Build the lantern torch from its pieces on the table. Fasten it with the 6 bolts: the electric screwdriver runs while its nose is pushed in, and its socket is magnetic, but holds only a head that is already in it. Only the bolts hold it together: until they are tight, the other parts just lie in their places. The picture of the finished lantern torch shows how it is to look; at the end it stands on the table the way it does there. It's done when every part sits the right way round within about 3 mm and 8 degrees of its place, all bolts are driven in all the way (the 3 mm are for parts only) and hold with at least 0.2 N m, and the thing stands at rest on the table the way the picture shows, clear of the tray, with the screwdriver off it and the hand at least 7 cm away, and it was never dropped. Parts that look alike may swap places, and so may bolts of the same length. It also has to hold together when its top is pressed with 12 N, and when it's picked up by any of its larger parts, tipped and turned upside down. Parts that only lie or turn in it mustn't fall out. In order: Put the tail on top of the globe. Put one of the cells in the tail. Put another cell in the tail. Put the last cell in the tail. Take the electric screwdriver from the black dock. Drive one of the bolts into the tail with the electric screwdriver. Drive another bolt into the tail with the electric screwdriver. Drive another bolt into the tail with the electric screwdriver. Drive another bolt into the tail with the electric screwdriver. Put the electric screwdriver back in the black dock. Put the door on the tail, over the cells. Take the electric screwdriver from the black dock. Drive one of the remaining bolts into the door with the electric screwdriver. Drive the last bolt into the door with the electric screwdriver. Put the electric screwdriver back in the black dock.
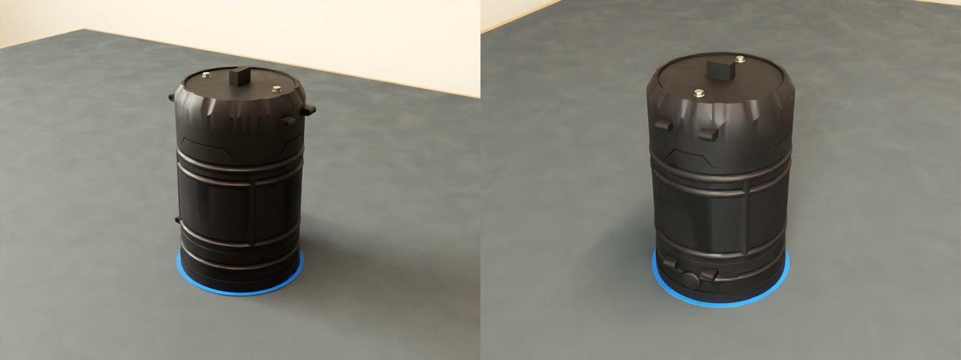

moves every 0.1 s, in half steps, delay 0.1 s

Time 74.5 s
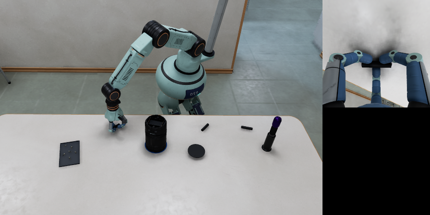C542 R440776517500600500402500478018t500482631i515507631m485509632e494657556

hold
hold
hold
R500498500
R500492498
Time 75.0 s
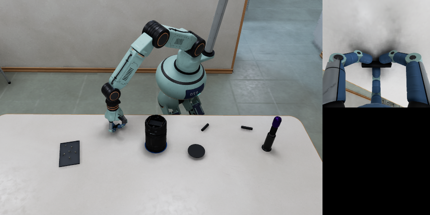C542 R440776517500600500402500478018t500482632i514507632m485509632e494657556

R500482498
R500472498m503497498
R500468500
R500474502
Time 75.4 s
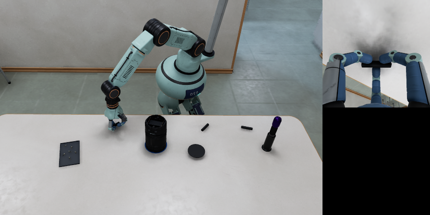C542 R440772517500600500402500478018t500482632i514507632m485509632e495655557

R500484502i498500499m504498498
hold
hold
hold
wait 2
